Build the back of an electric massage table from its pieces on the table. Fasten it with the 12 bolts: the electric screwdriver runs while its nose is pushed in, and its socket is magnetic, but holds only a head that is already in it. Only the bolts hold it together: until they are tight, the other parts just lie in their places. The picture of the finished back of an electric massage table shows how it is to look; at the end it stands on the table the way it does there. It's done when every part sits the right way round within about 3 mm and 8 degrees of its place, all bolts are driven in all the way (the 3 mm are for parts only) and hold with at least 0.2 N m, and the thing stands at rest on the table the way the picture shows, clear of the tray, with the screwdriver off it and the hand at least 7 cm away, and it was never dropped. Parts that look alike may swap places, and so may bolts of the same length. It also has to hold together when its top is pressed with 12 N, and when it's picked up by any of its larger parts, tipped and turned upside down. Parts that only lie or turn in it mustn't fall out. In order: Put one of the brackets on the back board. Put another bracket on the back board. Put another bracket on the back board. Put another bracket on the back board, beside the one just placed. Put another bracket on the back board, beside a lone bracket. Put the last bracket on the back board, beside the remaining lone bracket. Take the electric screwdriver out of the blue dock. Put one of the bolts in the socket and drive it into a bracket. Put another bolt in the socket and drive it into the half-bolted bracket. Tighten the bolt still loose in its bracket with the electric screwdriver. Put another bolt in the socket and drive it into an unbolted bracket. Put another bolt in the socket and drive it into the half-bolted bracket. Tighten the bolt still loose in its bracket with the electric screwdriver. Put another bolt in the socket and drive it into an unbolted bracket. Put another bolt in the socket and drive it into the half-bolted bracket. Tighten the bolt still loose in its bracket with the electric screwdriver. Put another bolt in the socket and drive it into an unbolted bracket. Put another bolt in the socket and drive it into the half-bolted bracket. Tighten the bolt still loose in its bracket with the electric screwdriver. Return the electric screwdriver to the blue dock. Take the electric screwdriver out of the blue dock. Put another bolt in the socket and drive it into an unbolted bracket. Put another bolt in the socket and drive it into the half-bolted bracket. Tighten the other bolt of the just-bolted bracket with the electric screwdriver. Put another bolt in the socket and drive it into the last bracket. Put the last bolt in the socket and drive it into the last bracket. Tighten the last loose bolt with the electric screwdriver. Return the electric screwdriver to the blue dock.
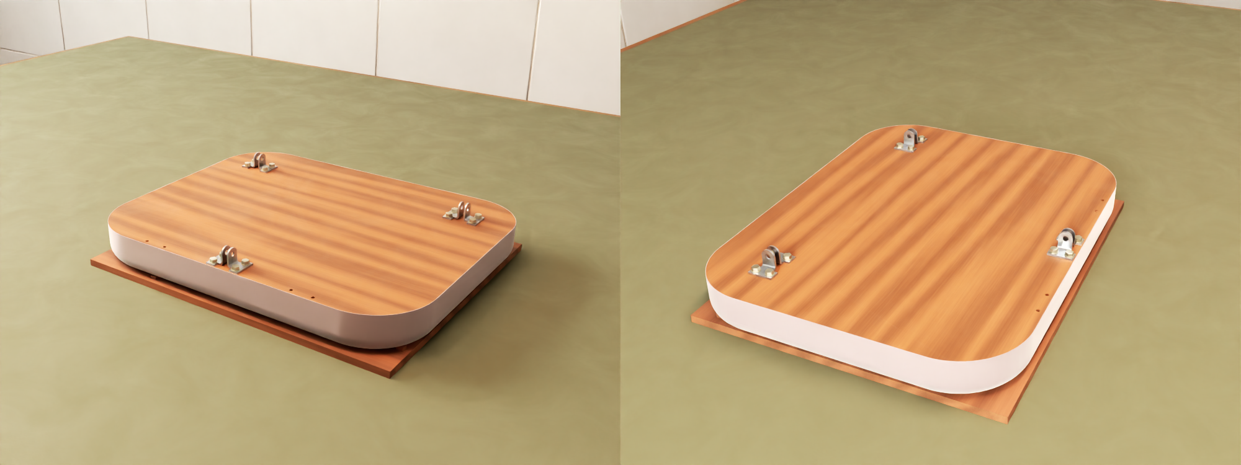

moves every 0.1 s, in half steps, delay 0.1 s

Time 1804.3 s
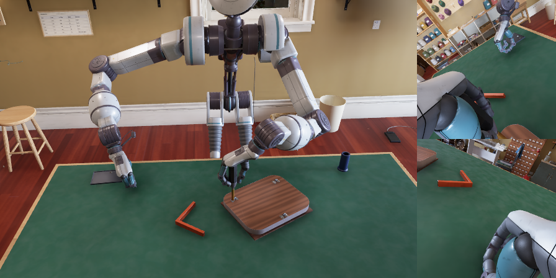C532 R409756562522597508522503403000t524549633i528565635m509555583e361664685 L521721522496600500599504512023t523462653i534419654m509419654e618705600

L500500500
L500500500
hold
hold
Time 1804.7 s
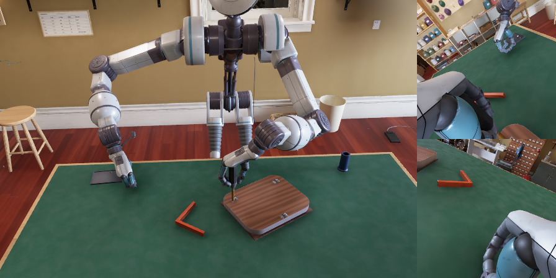C532 R409756562521597508522503403000t524549633i528565635m509555583e361664685 L521721522496600500599504512023t523462653i534419654m509419654e618706600

hold
hold
L500498500
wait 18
Rt501502499
hold
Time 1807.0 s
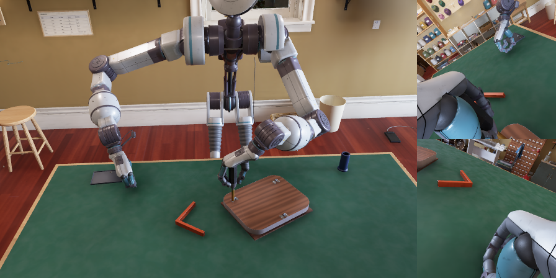C532 R409756562522597508522503403000t524549633i528565635m509555583e361664685 L521721522496600500599504512023t523462653i534419654m509419654e618706600

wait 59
Rt501503499
hold
hold
hold
hold
hold
hold
hold
hold
hold
hold
hold
L500500500
L502504499
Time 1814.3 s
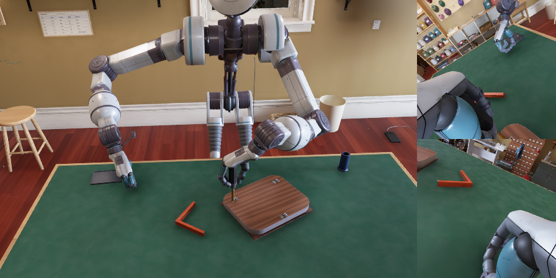C532 R409756562522597508522503403000t524549633i528565635m509555583e361664685 L521721522496600500599504512023t523462653i534419654m509419654e618706600

L502506499
L500508500
L500510500499500498500
L500510500
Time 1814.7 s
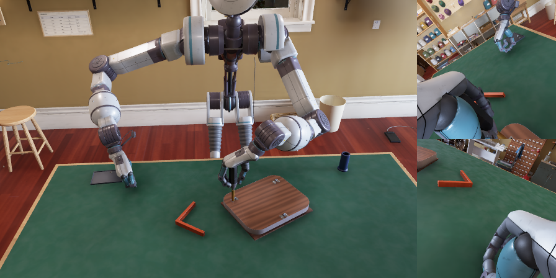C532 R409756562521597508522503403000t524549633i528565635m509555583e361664685 L521722522496600500599504512023t523462653i534419654m509419654e618706600

hold
hold
L502508499
hold
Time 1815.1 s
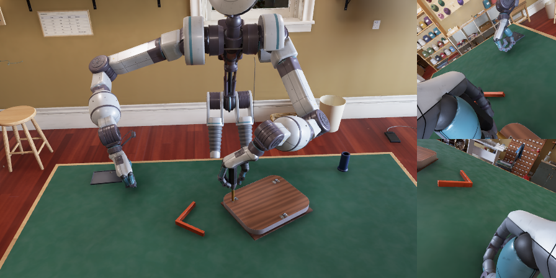C532 R409756562522597508522503403000t524549633i528565635m509555583e361664685 L521722522497600500599503512023t523462653i534419654m509419654e618706600

hold
L500506500
hold
hold
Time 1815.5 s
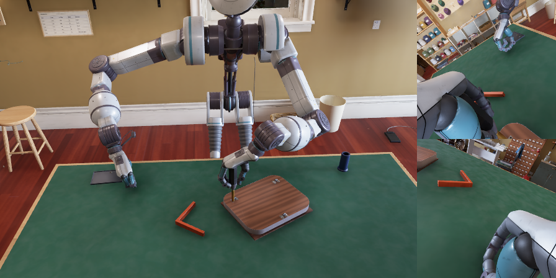C532 R409756562522597508522503403000t524549633i528565635m509555583e361664685 L521723522497600500599503512023t523462653i534419654m509419654e618706600

hold
hold
hold
L502506499
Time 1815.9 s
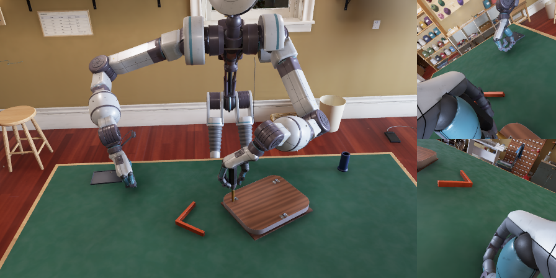C532 R409756562522597508522503403000t524549633i528565635m509555583e361664685 L521723522497600500599503512023t523462653i534419654m509419654e618706600

hold
hold
L500506500
hold
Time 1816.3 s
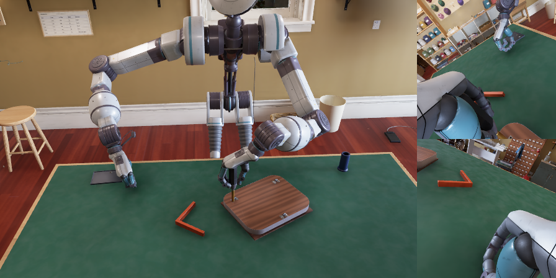C532 R409756562522597508522503403000t524549633i528565635m509555583e361664685 L521723522497600500599503512023t523462653i534419654m509419654e618706600

hold
hold
hold
hold
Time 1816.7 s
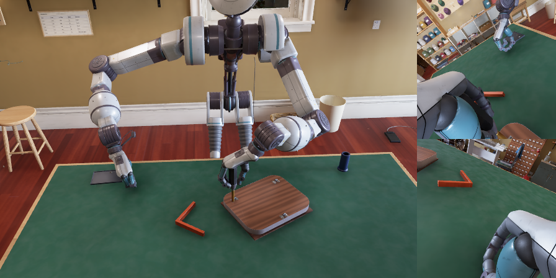C532 R409756562521597508522503403000t524549633i528565635m509555583e361664685 L521723522497600500599503512023t523462653i534419654m509419654e618706600

hold
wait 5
L502504499
L502500499
L500494500
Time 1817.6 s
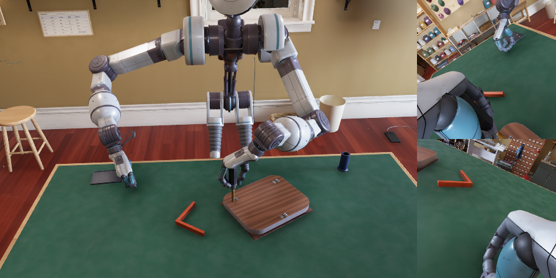C532 R409756562522597508522503403000t524549633i528565635m509555583e361664685 L521723522497600500599503512023t523462653i534419654m509419654e618706600

L500488500
L500478500
L500468500
L501470502
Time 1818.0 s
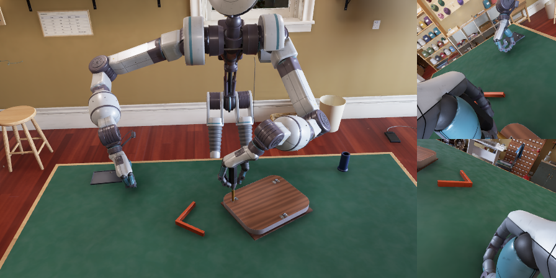C532 R409756562522597508522503403000t524549633i528565635m509555583e361664685 L521720522497600500599503512023t523462653i534419654m509419654e618705599

L500476500
L500482500
L500488500
L500494500
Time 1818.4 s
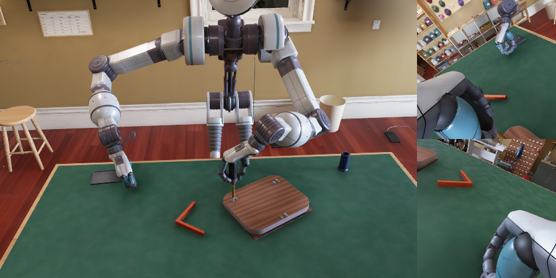C532 R409756562522597508522503403000t524549633i528565635m509555583e361664685 L521716522497600500599503512023t523462653i534419654m509419654e618703598

hold
hold
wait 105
R502498499498500501500
R506492498497498505500
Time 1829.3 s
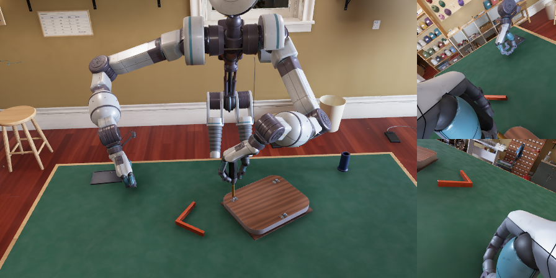C532 R409756562522597508522503403000t524549633i528565635m509555583e361664685 L521715522497600500599503512023t523462653i534419654m509419654e618703598

R515482496495494512500
R525472491491490519500
R534466487488488526500
R543462484485486529500
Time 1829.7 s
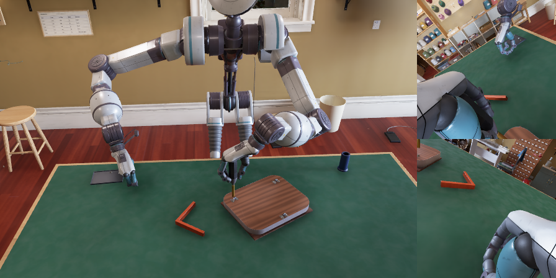C532 R411753561514599505526501403000t524549633i528565635m509555583e360662685 L521715522497600500599503512023t523462653i534419654m509419654e618703598

R549460482482484532500
R552462484480484532500
R551464482480484532500 L501492502
R552464479479486531500 L500482500500498500500
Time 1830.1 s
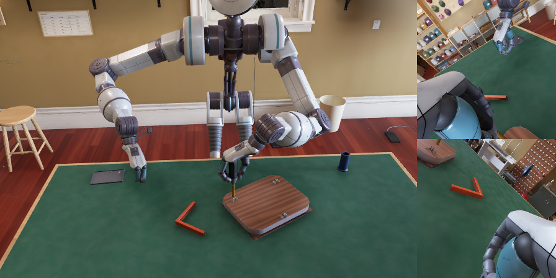C532 R420746557492599493536496407000t524549633i528565635m509555583e362667683 L521715522497600500599503512023t523462653i534419654m509419654e618703598

R553466481477486531500 L498462501500496500500
R553466481477486531500 L494442502500494500500
R553468481475486530500 L490420503500492500500
R553468481475486530500 L486406504500490500500
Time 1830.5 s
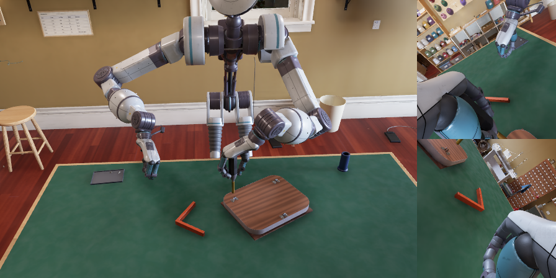C532 R431737551470592474548491413000t524549633i528565635m509555583e368682680 L520707522497600500599503515023t523462653i534419654m509419654e617699595

R553470483472486528500 L479398506501488502500
R553470481472488528500 L471398508500488500500
R553472481472488526500 L461402509500488500500
R554472479472488526500 L449406512500490500500
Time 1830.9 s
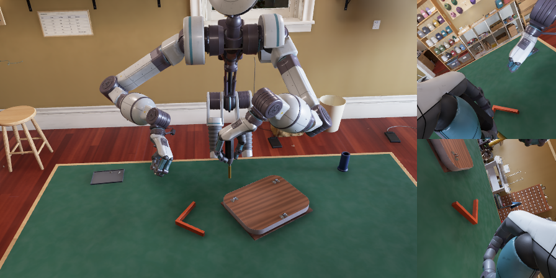C532 R440731547457580457557487419000t524550633i528565635m509555583e373691678 L516689523497600500597503523023t523462653i534419654m509419654e615694589

R552474479470488527500 L439414513500490500500
R555474481468488525500 L430424515498488501500
R555474481467490524500t500503498 L422438517498488501500
R554476479467490522500 L413454522500488500500
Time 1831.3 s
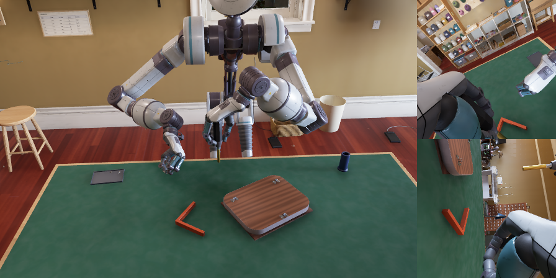C532 R450725542449560439566483427000t524550633i528565635m509555583e382704676 L505672525497600499595503530023t523462653i534419654m509419654e606685582

R554478477467490522500 L406472522500490500500
R552482477468490521500 L404496522499488502500
R548486479469490517500 L408520521499488502500
R543492482473492514500 L420544520498488501500
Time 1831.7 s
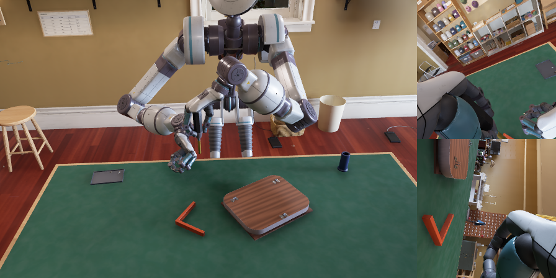C532 R461719537445536425574478436000t524550633i528565635m509555583e393716676 L486666529497600499592503538023t523462653i534419654m509419654e592681577

R534496487478494510500 L435558514498490501500
R521500492486496508500 L453566511499492502500
R511500495491498505500 L471560508499492502500
L485546504
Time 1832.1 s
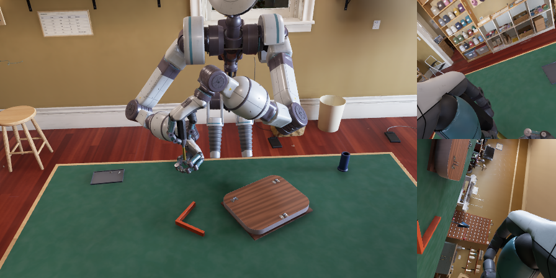C532 R468717533446520418578474443000t524550633i528565635m509555583e401723677 L472677533497600499589503545023t523462653i534419654m509419654e584686579

L494526502
L498512501500498500500
hold
hold
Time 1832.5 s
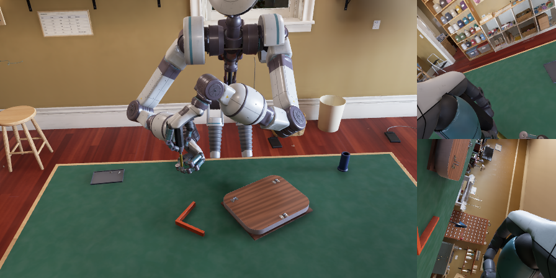C532 R469717533446518418578474443000t524550633i528565635m509555583e402724678 L470684533497600499588503547023t523462653i534419654m509419654e583690582

hold
Re563546541
hold
hold
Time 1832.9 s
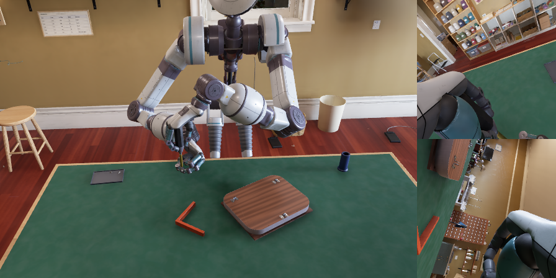C532 R469717532446518417578474444000t524550633i528565635m509555583e406727680 L469684533497600499588503548023t523462653i534419654m509419654e583690582

hold
hold
L500498500
hold
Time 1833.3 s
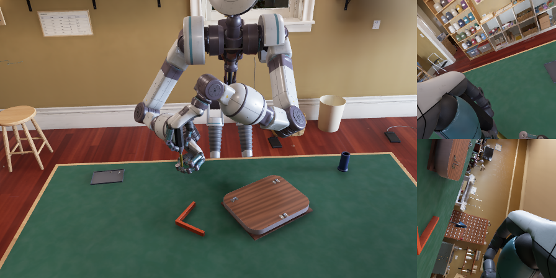C532 R469717533446518418578474443000t524550633i528565635m509555583e410730683 L470684533497600499588503548023t523462653i534419654m509419654e583690582

hold
hold
hold
hold
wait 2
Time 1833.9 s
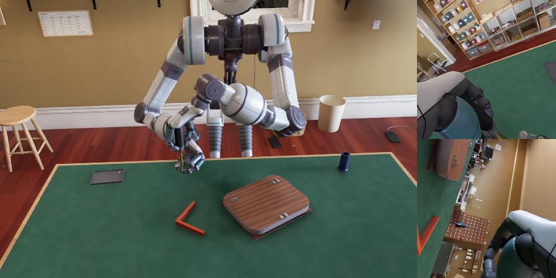C532 R469717533446518418578474443000t524550633i528565635m509555583e410730683 L470684533497600499588503548023t523462653i534419654m509419654e583690582

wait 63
L500498500500502500500
L501500502500508500500
L501502502500516500500
L501506502500526500500
L500506500500532500500
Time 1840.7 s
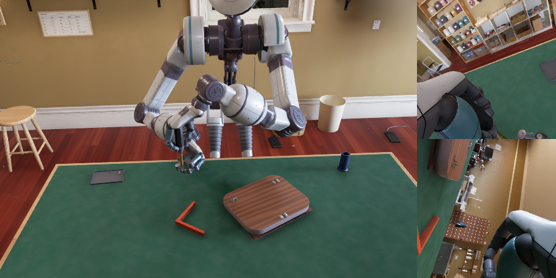C532 R469717533446518418578474443000t524550633i528565635m509555583e410730683 L470685533497600499592503538023t523462653i534419654m509419654e584690582

L502508499501534502500
L501508502501532502500
L502508501500530500500
L501506502500526500500
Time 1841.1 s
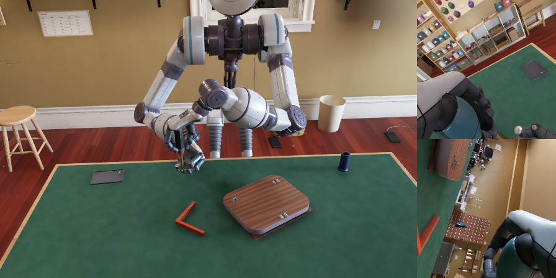C532 R469717533446518418578474443000t524550633i528565635m509555583e410730683 L470687534496600499599504516023t523462653i534419654m509419654e584689581

L500504500500516500500
L500504500500508500500
L500502500
L500502500
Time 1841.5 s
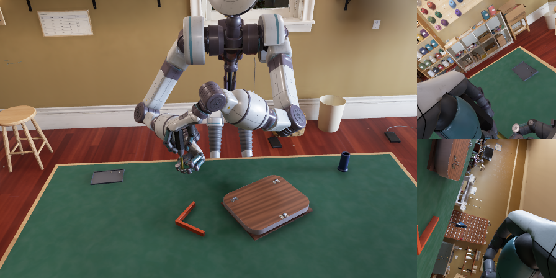C532 R469717533446518418578474443000t524550633i528565635m509555583e410730683 L470688533496600499600504508023t523462653i534419654m509419654e583688581

L500502500
L500500500500498500500
L502500501500492500500
L502498501500488500500
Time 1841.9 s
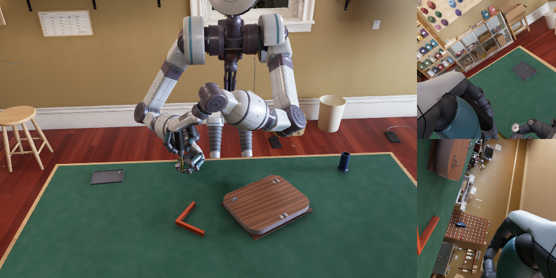C532 R469717533446518418578474443000t524550633i528565635m509555583e410730683 L470689533496600499600504509023t523462653i534419654m509419654e583689581

L501498502500486500500
L501498502500490500500
R500498500 L499498502500500500500
L498498501500512500500
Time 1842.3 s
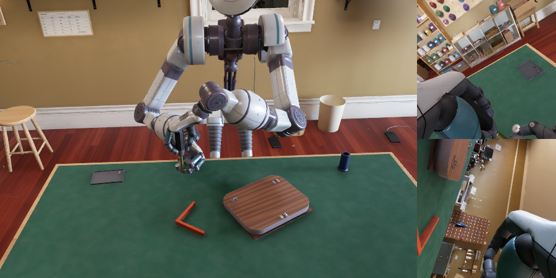C532 R469717533446518418578474443000t524550633i528565635m509555583e410730683 L470689534496600499599504516023t523462653i534419654m509419654e584690582

L498498499500520500500
L499500498500524500500
L499500498502520499500
L501500498502514499500
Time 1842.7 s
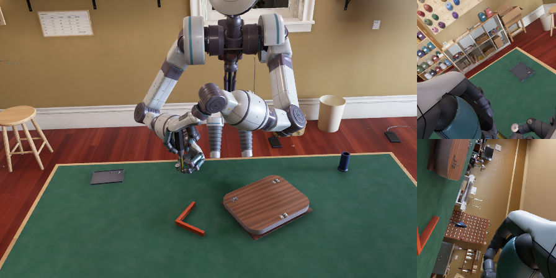C532 R469717533446518418578474443000t524550633i528565635m509555583e410730683 L470689533496600500600504501023t523462653i534419654m509419654e583688580

L502500499500502500500
L502500501500492500500
L501500504500486500500
L501498502500486500500
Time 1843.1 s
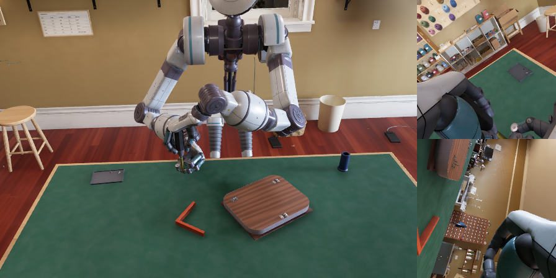C532 R469717533446518418578474443000t524550633i528565635m509555583e410730683 L470689533496600500600504503023t523462653i534419654m509419654e583688581

hold
L500496500
L500494500
L500490500
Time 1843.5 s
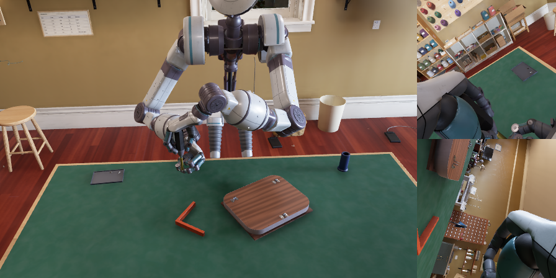C532 R469717533446518418578474443000t524550633i528565635m509555583e410730683 L470688533496600500600504507023t523462653i534419654m509419654e583689581

L500486500
Rt501503499 L498482501
R500502500i501497499 L498480499
Rm500500499 L498482499
